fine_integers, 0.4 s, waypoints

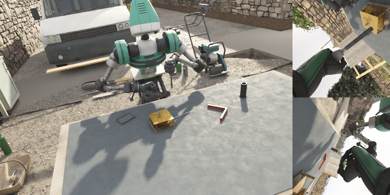R 448 -46 889, 74 62 -28, -64 77 1, 0, tips 18 40 105, 19 53 107, 6 45 63, -10 43 56, -22 42 51. L 522 58 1055, 99 14 0, -14 99 3, 0, tips 35 -65 102, 20 -38 68, 6 -37 68, -9 -32 64, -21 -31 62. Base. Camera 1678 -369 1563, -87 16 -47, 26 96 -14
44791,-4583,88919,-6342,17761,4900,0,1805,4043,10499,1903,5343,10684,641,4494,6268,-1039,4322,5609,-2156,4183,5082,52191,5834,105474,-862,15666,1391,0,3511,-6544,10175,1994,-3751,6824,575,-3655,6815,-941,-3199,6421,-2118,-3078,6170,0,0,0

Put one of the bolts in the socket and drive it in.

45487,-3527,88719,-6429,17486,4882,0,1832,4436,10292,2014,5068,10523,641,4423,6390,-1078,4275,5562,-2094,4114,5148,51220,-1669,105474,132,15768,445,0,3381,-7307,9650,2077,-4370,5667,550,-4258,5762,-972,-4109,5188,-2206,-3998,4495,-22,-36,-4
